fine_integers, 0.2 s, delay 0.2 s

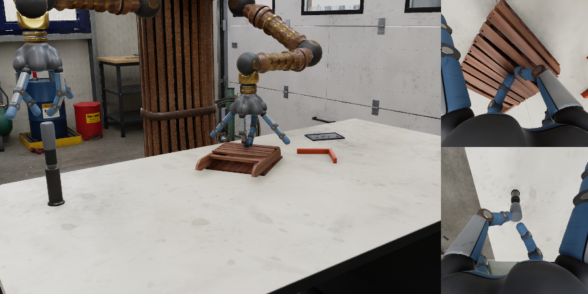R 589 -797 1035, 0 0 -100, 70 71 0, 20, tips 0 -20 179, 146 0 157, 0 19 179, -143 0 160. L 591 -98 833, 0 0 -100, -51 86 0, 7, tips 0 13 179, 144 0 159, 0 -13 178, -146 0 158. Base. Camera 1903 -1074 1266, -81 53 -27, 55 84 -2
58923,-79728,103484,11866,29054,-58,1958,0,-1981,17897,14611,-8,15740,-13,1937,17909,-14326,-8,16004,59076,-9849,83295,-8386,30262,1,652,0,1317,17895,14437,0,15912,20,-1295,17849,-14601,2,15757,0,0,0

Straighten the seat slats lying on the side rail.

58906,-79703,103526,11865,29050,-58,1946,0,-1990,17898,14575,-9,15781,-12,1934,17936,-14758,-8,15576,59086,-9850,82910,-8392,30252,-26,651,0,1293,17870,14592,0,15779,31,-1307,17848,-14631,2,15770,-2,2,2
